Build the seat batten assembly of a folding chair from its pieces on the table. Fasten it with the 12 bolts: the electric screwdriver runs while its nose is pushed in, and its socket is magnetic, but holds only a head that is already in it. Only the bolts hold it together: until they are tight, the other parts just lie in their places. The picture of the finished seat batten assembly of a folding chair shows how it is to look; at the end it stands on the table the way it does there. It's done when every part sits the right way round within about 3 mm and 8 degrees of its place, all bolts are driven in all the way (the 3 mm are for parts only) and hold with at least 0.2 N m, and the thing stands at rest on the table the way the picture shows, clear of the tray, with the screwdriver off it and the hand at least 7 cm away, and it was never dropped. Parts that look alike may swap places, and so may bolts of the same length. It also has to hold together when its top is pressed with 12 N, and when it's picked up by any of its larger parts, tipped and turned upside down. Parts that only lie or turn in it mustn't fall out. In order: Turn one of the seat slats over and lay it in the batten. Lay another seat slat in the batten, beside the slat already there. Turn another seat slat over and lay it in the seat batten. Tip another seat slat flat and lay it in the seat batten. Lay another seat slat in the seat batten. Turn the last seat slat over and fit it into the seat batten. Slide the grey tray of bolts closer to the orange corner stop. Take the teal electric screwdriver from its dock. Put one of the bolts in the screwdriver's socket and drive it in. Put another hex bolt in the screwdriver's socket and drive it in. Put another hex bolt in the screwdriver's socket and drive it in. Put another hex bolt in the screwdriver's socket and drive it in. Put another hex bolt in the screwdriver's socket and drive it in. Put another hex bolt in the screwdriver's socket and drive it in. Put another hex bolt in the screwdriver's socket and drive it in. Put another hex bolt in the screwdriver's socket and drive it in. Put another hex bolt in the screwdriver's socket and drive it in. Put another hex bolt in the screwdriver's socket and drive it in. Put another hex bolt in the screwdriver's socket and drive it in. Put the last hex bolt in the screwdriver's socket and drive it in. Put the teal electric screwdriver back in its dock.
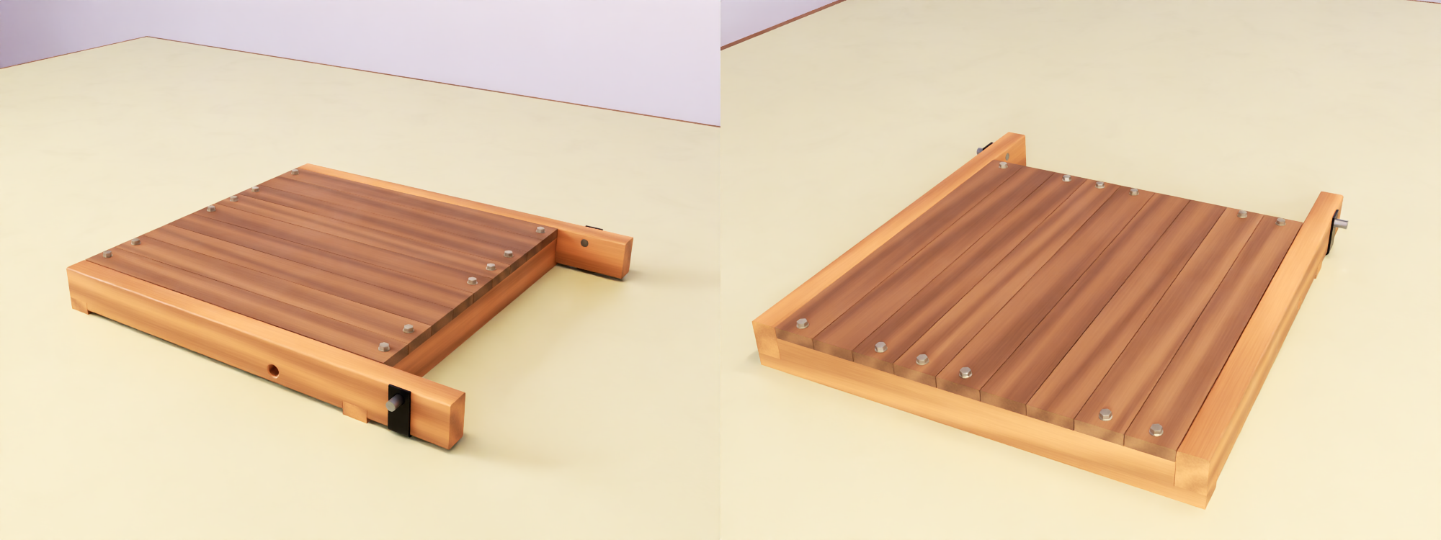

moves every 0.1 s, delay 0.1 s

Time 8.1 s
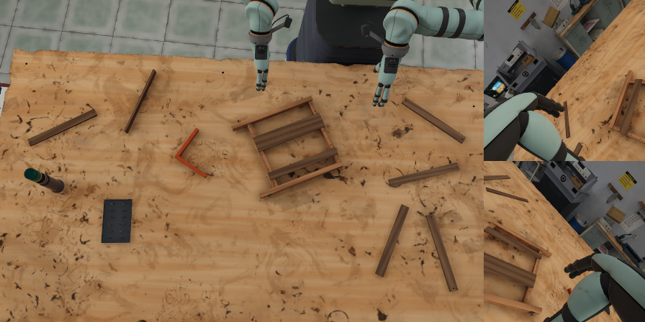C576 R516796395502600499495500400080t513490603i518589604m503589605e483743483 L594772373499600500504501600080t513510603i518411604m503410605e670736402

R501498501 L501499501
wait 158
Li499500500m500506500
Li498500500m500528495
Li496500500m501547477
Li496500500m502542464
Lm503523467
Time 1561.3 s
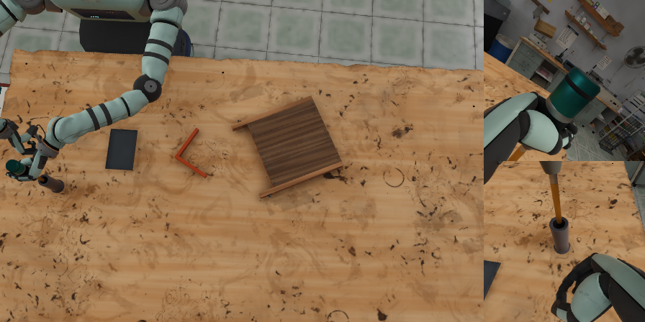C576 R337841352567569528474557422000t515533590i516542591m505536558e272812418 L332812319403512481479485597000t512461601i520460603m504470597e426823394

L501533502
L501529502t501486494
L502522502
L502514503
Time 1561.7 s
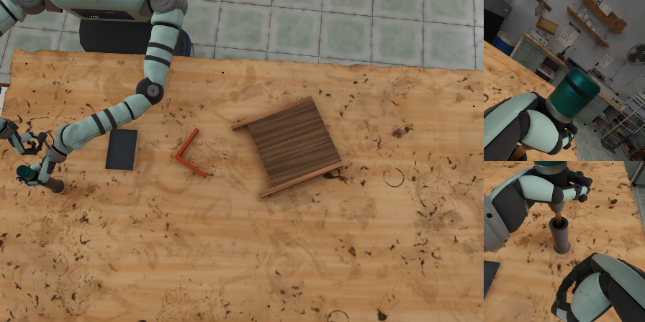C576 R337841352567569528474557422000t515533590i516542591m505536558e272812418 L332827319403512481480485597000t512461601i520460603m504470597e426832396

L501508503
L501507502
L501506502
L501504502
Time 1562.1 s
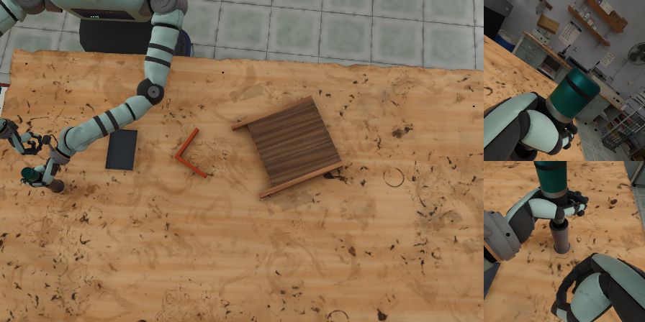C576 R337841352567569528474557422000t515533590i516542591m505536558e272812418 L332832319403512481479485597000t512461601i520460603m504470597e425834397

L501502502t501490496i497508495
Lt500497499i499502499m500501500
Lt500501500i500499500m500499500
Lt500501500i500499500m500498500
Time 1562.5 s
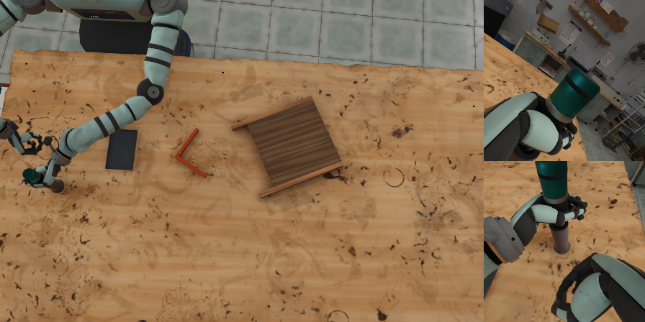C576 R337841352567569528474557422000t515533590i516542591m505536558e272812418 L332833319403512481479485597000t512462601i520459603m504470597e425835397

Lt499502500i500499500m500497501
Lt499503500i500499499m501496501
Lt499510501i501493500m501490503
Lt499521503i502486501m501473507
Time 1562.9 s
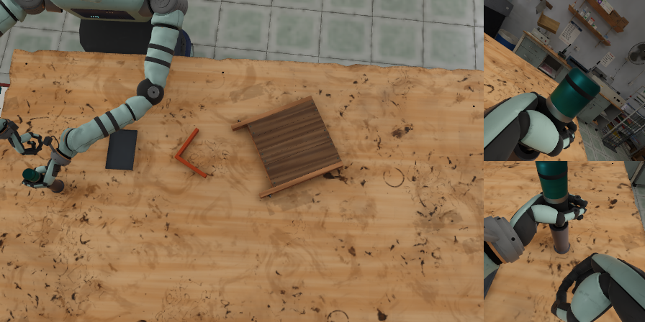C576 R337841352567569528474557422000t515533590i516542591m505536558e272812418 L332833319403512481479485597000t513462600i520456603m503469596e425835397

Lt498527503i500482501m500467508
Lt499516503i499489502m500478506
Lt500503501m501493502
Lm501500501
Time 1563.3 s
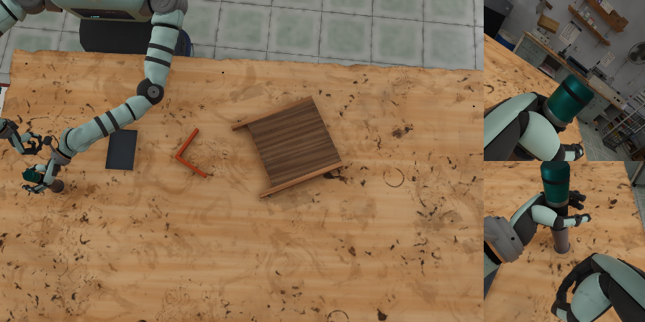C576 R337841352567569528474557422000t515533590i516542591m505536558e272812418 L332833319403513481479485597034t512485604i521439605m504439604e425834397

Lt500501500i499497500m501497500
Lt500508500i500491499m500491500
Lt500514500i500486500m500486500
hold
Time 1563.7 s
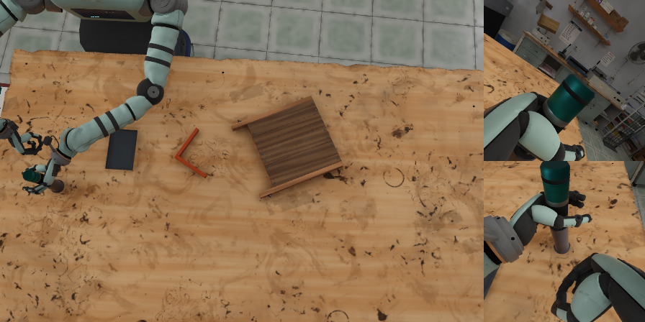C576 R337841352567569528474557422000t515533590i516542591m505536558e272812418 L332833319403513481479485597042t512488604i520433605m506433605e425834397

hold
hold
hold
hold
hold
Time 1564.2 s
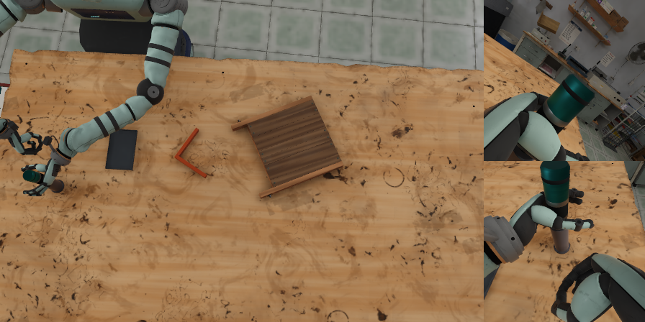C576 R337841352567569528474557422000t515533590i516542591m505536558e272812418 L332833319403513481479485597060t512497604i520425606m505425605e425834397

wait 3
L503498502
L506498503
L512497504
L520495506
L528495508
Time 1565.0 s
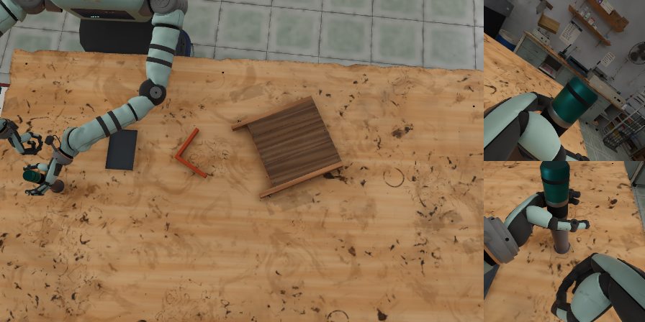C576 R337841352567569528474557422000t515533590i516542591m505536558e272812418 L336833319403513481479485597060t512497604i520425606m505425605e431836396

L535495509
L539494509
L539493509
L534494509
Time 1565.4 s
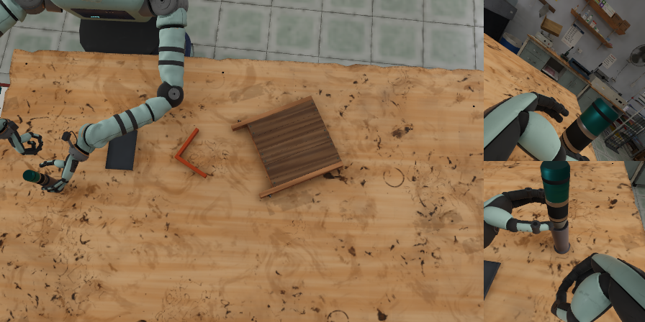C576 R337841352567569528474557422000t515533590i516542591m505536558e272812418 L351831322403513481479485597060t512497604i520424606m505425605e448839397

L524495507
L515496504
L507498502500501500500
hold
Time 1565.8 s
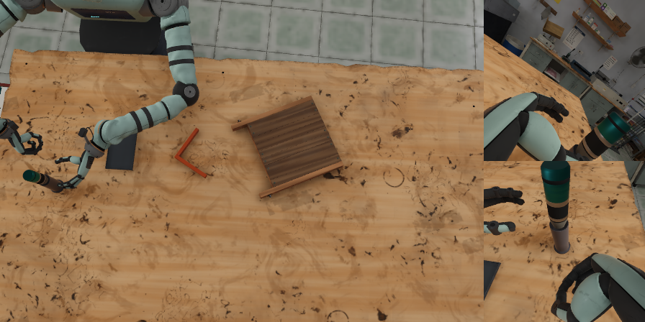C576 R337841352567569528474557422000t515533590i516542591m505536558e272812418 L360830324403513481479485597060t512497604i520424606m505425605e455839398

hold
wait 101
Rt499496503i499505503m500500501
Rt498484507i497520507m500500502
Rt498475507i497531506m500501503
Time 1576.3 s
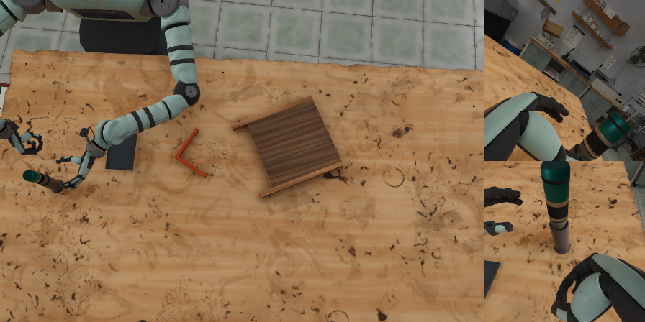C576 R337841352567569528474557422000t515531592i516545593m505536559e272812418 L360830324403513482480485597060t512497604i520424606m505425605e455839398

Rt498476504i497527503m500500502
Rt499485501m500500503
Rt500492500m500500502
Ri500502500
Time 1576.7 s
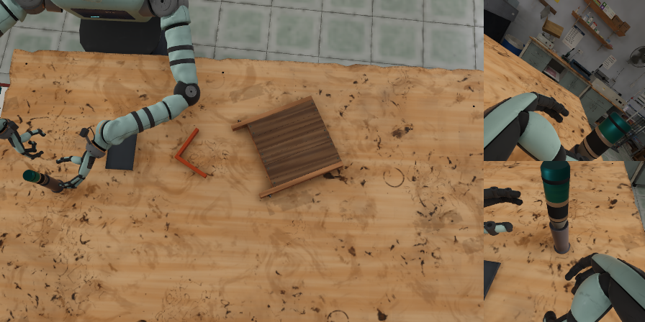C576 R337841352567569528474557422037t513505598i512574598m505536562e272812418 L360830324403513482480485597060t512497604i520424606m505425605e455839398

hold
hold
hold
hold
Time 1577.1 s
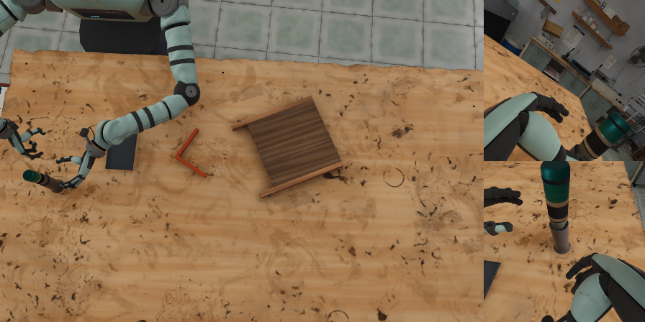C576 R337841352567569528474557422040t513503598i512575598m505537563e272812418 L360830324403513482480485597060t512497604i520424606m505425605e455839398

hold
hold
hold
hold
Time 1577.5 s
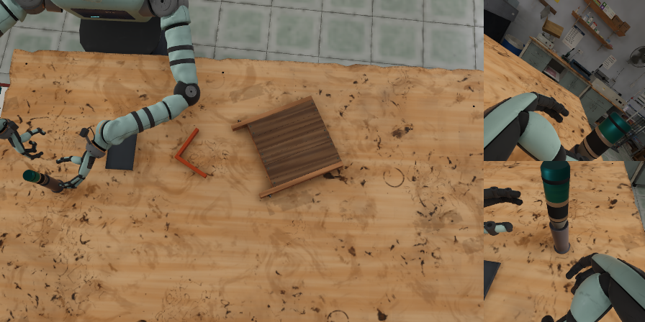C576 R337841352567569528474557422040t513503598i512575598m505537563e272812418 L360830324403513482480485597060t512497604i520424606m505425605e455839398

done
